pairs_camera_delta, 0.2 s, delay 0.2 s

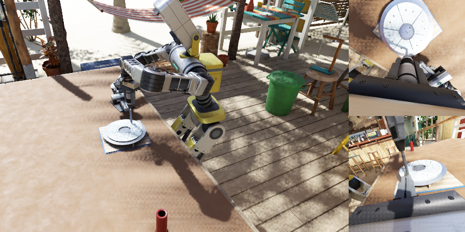R -268 -42 1473, 40 62 -67, -91 20 -36, 2. L -228 -79 1354, -4 83 55, -81 -35 47, 33. Base. Camera 873, 4 -83 -55

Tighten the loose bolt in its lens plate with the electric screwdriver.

R: position x=+0 y=+0 z=+0 grip=-1 | L: position x=+16 y=-1 z=-12 grip=-10 | base forward=+0 left=+0 turn_left=+0.0
